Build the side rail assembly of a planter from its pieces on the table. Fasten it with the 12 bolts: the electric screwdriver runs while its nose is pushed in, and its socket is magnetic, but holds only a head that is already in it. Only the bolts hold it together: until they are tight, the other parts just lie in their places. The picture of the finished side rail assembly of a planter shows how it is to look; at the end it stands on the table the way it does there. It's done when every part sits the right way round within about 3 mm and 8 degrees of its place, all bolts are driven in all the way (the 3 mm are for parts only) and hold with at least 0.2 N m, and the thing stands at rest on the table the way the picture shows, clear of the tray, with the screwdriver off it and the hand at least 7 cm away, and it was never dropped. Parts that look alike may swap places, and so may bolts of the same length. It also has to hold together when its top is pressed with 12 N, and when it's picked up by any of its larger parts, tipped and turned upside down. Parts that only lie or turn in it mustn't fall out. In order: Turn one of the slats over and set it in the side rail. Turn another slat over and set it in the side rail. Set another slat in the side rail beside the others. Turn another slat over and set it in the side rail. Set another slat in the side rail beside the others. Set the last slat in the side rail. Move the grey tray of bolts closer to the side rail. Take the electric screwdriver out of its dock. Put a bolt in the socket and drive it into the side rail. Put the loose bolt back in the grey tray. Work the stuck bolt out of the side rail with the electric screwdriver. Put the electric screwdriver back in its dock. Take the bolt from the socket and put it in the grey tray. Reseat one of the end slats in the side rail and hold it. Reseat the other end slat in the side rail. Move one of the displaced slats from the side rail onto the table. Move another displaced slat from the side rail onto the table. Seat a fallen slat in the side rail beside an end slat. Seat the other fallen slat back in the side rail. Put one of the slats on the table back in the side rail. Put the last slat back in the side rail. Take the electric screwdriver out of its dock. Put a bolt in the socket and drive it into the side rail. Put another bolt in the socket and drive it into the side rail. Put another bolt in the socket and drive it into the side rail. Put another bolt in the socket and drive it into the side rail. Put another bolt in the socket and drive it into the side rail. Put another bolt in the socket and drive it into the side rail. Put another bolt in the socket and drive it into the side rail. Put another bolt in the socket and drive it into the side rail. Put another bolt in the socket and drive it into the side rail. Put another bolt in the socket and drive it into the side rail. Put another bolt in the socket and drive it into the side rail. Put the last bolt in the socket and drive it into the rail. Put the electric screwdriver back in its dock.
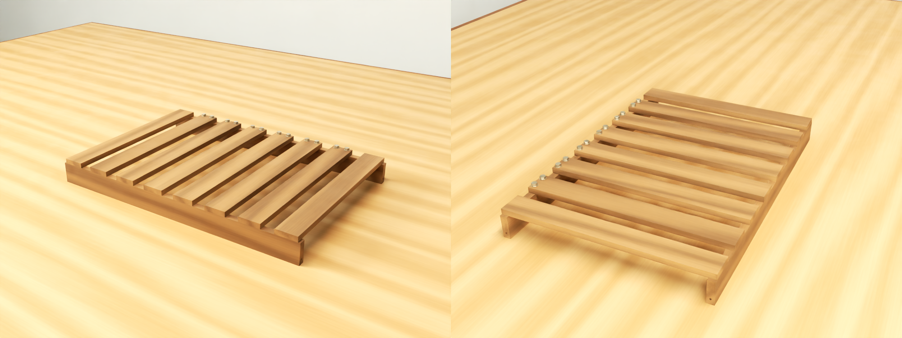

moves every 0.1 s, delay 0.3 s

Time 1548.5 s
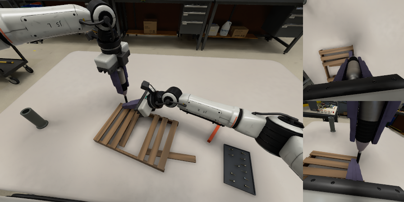C548 R465618344422554530537502593000e579571282 L469590345504600505539494592037e405522299 E506548

hold
hold
hold
hold
hold
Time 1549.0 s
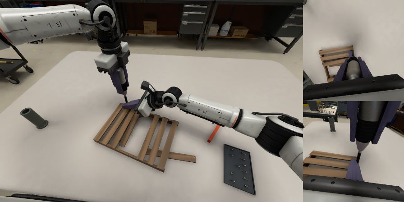C548 R465618344422554530537502593000e579571282 L469590345504600505539494592037e405522299 E506548

hold
hold
hold
hold
hold
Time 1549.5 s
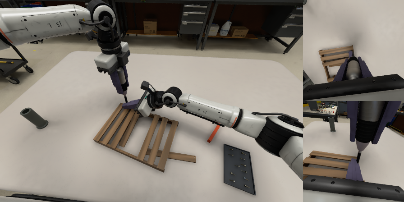C548 R465618344422554530537502593000e579571282 L469590345504600505539494592037e405522299 E506548

hold
hold
hold
hold
hold
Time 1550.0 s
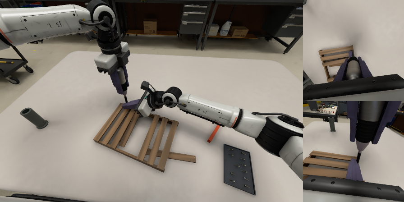C548 R465618344422554530537502593000e579571282 L469590345504600505539493592037e405522299 E506548

hold
hold
hold
hold
hold
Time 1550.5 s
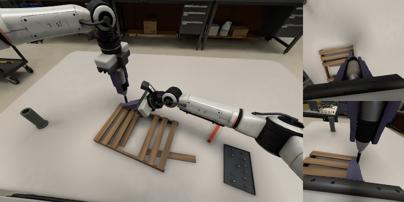C548 R465618344422554530537502593000e579571282 L469590345504600505539494592037e405522299 E506548

hold
hold
hold
hold
hold
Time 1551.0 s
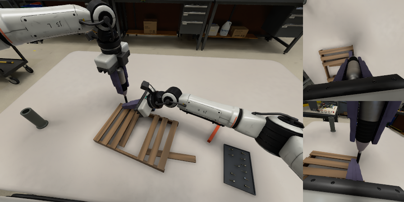C548 R465618344422554530537502593000e579571282 L469590345504600505539494592037e405522299 E506548

hold
hold
L497505495
L497507495
L497509495
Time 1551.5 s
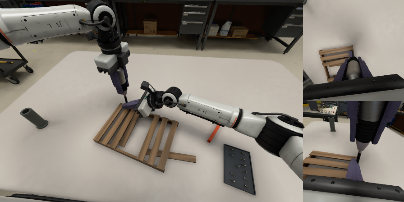C548 R465618344422554530537502593000e579571282 L469590345504600505539494592037e405522299 E506548

L497512494
hold
L496510493
hold
L496510493
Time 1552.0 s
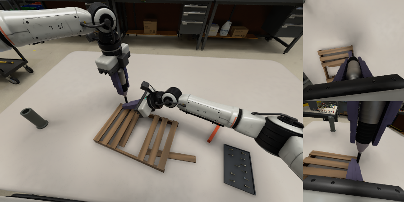C548 R465618344422555530537502593000e579571282 L470592346504600506538493592038e405522299 E506548

L496509493
hold
hold
hold
hold
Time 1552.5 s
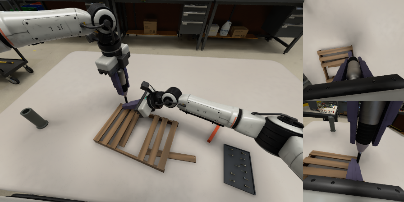C548 R465618344422555530537502593000e579571282 L470592346505600506539492592039e405523299 E506548

hold
hold
hold
hold
hold
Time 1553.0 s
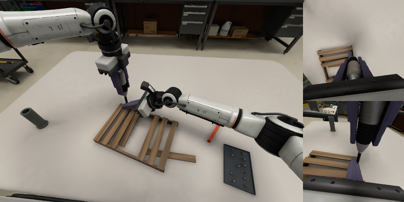C548 R465618344422555530537502593000e579571283 L470592346505600506539492592039e405523299 E506548

hold
hold
hold
hold
hold
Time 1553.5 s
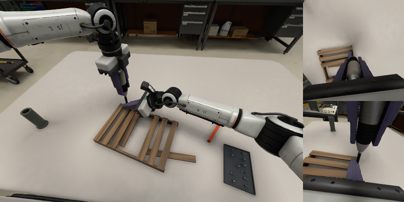C548 R465618344422555530537502593000e579571283 L470592346505600506539492592039e405523299 E506548

hold
hold
hold
hold
hold
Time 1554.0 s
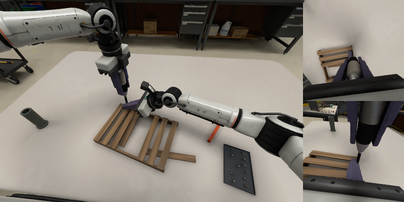C548 R465618344422555529537502593000e579571283 L470592346505600506539492592039e405523299 E506548

hold
hold
hold
hold
L496510493
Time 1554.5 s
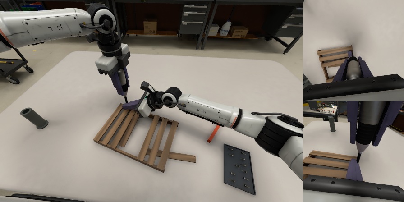C548 R465618344422555529537502593000e579571283 L470592346505600506539492592039e405523299 E506548

L496509493
hold
hold
hold
hold
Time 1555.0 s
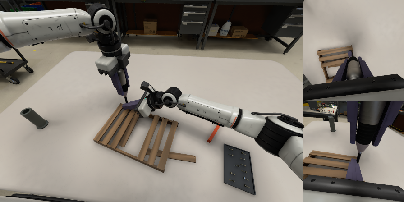C548 R465618344422555529537502593000e579571283 L470592346505600507539492592040e405523299 E506548

hold
hold
hold
hold
hold
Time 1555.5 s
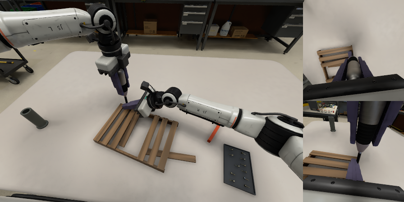C548 R465618344422555529537502593000e579571283 L470592346505600506539492592040e405523299 E506548

hold
hold
hold
hold
hold
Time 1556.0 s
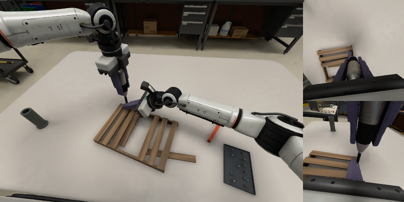C548 R465618344422555529537502593000e579571283 L470592346505600506539492592040e405523299 E506548

hold
hold
hold
hold
hold
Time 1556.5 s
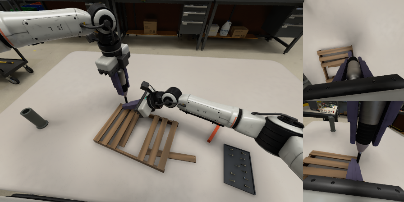C548 R465618344422555529537502593000e579571283 L470592346505600506539492592039e405523299 E506548

hold
hold
hold
hold
hold
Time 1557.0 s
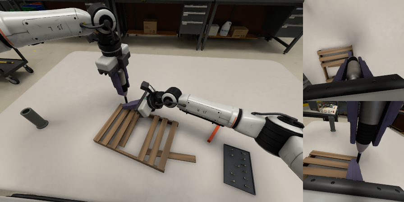C548 R465618344422555529537502593000e579571283 L470592346505600506539492592039e405523299 E506548

hold
hold
hold
hold
hold
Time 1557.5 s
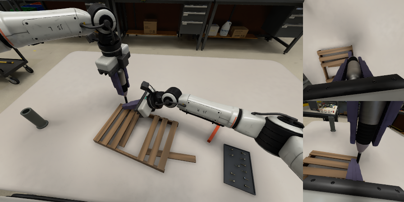C548 R465618344422555529537502593000e579571283 L470592346505600506539492592039e405523299 E506548

hold
hold
hold
hold
hold
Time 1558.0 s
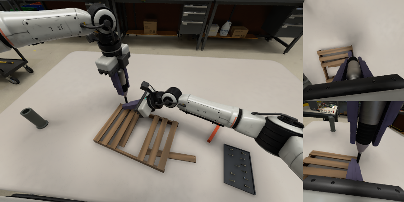C548 R465618344422555529537502593000e579571283 L470592346505600506539493592039e405523299 E506548

hold
hold
hold
hold
L496510494
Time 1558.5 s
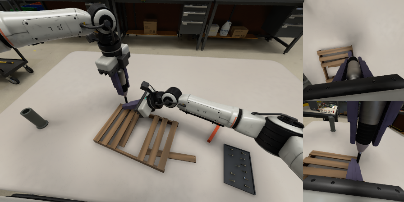C548 R465618344422555529536502593000e579571283 L470592346505600506539492592040e405523299 E506548

L496509493
hold
hold
L496506494
L496504494
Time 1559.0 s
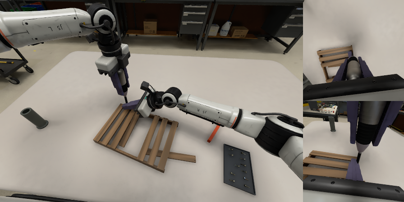C548 R465618344422555529537502593000e579571283 L470592346505600506539492592040e405523299 E506548

L496502494
L496500494
L496500494
L497499494
L497499495
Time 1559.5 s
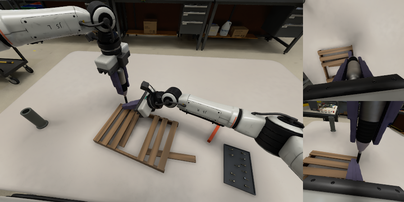C548 R465618344422555529536502593000e579571282 L469591346505600506539493592039e405522299 E506548

hold
hold
hold
hold
hold
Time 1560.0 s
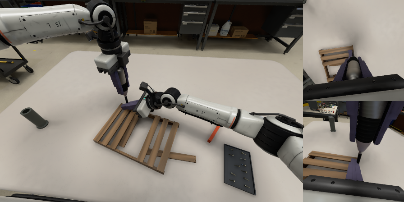C548 R464618344422555530537502593000e578571283 L470590345505600505539493592037e405522299 E506548

hold
hold
hold
hold
hold
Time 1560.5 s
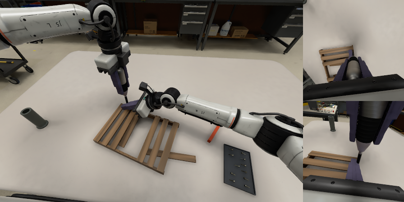C548 R464619344422555530537502593000e578571283 L470590344504600505539494592037e405522299 E506548

hold
hold
hold
hold
hold
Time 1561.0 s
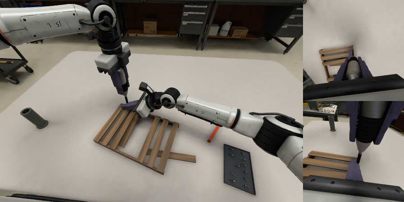C548 R464619344422555530537502593000e578571283 L470590344504600505539494592037e405522299 E506548

hold
hold
hold
hold
hold
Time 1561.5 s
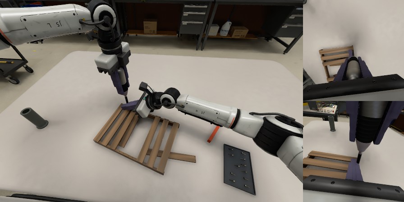C548 R464619344422555530537502593000e578571283 L470590344504600505539494592037e405522299 E506548

hold
hold
hold
hold
hold
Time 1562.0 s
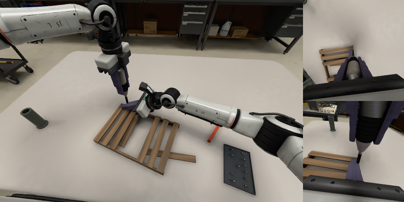C548 R464619344422555530537502593000e578571283 L470590344504600505539494592037e405521299 E506548

hold
hold
hold
hold
hold
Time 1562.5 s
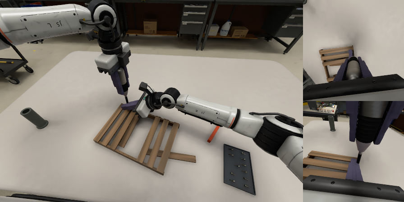C548 R464619344422555530537502593000e578571283 L470590344504600505539494592037e405521299 E506548

hold
hold
hold
L494503500
L494502500
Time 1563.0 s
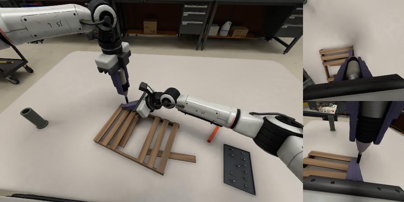C548 R464619344422555530537502593000e578571283 L470590344504600505539494592037e405521299 E506548

hold
hold
hold
hold
L494502499
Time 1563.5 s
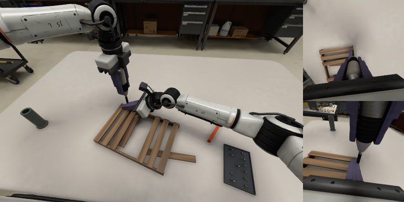C548 R464619344422555530537502593000e578571283 L470590344504600505539494592037e405521299 E506548

hold
hold
hold
hold
hold
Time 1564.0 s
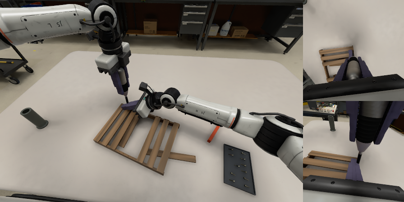C548 R464619344422555530537502593000e578571283 L470590344504600505539494592037e405521299 E506548

hold
hold
hold
L494503499
L494502499
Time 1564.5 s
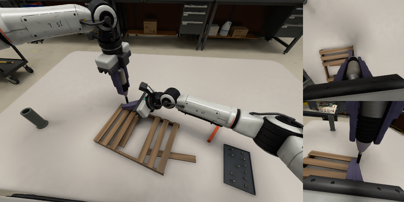C548 R464619344422555530537502593000e578571283 L470590344504600505539494592037e405521299 E506548

hold
hold
hold
hold
hold
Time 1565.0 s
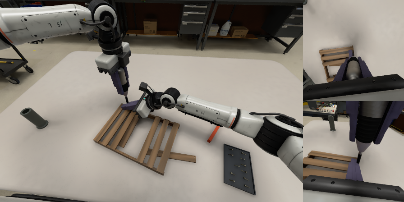C548 R464619344422555530537502593000e578571283 L470590344503600505539494592037e405521299 E506548

hold
hold
hold
hold
hold
